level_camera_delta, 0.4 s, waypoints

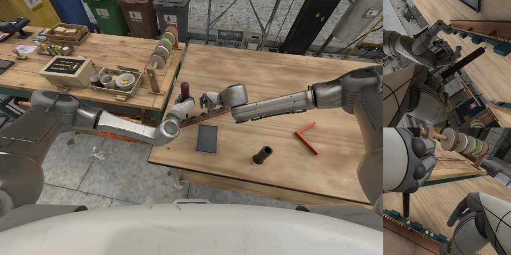R 62 624 481, -24 97 -10, -39 0 92, 21, tips 15 25 122, 17 77 124, 7 47 81, -11 43 71. L -54 526 507, -32 9 94, -95 -5 -32, 0, tips 23 -66 114, 23 -45 68, 6 -43 69, -11 -39 64. Base. Head 0 58. Camera 680, 0 85 53, 100 0 0

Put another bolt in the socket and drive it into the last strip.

R499519500501502500500t499500500i500499500m500500500r500500500 L500500500499500499500t501496497i500499497m500493495r499492495 B500500500
